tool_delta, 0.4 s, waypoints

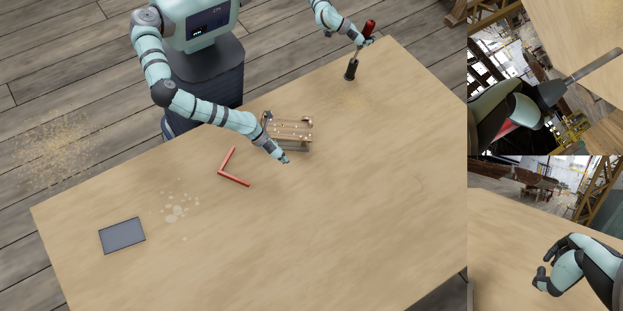R 181 1369 826, 47 86 20, 49 -6 -87, 5, tips 15 27 90, 15 52 92, 5 36 62. L 538 1253 1288, 88 34 33, -35 -2 94, 0, tips 12 -35 102, 17 -39 103, 4 -34 101. Base. Camera 1492, 0 86 52, 100 0 0

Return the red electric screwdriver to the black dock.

R500500500500500500500t500501500i500500500m500500499 L490523510507497494500t507480491i498522485m501503498 B500500500
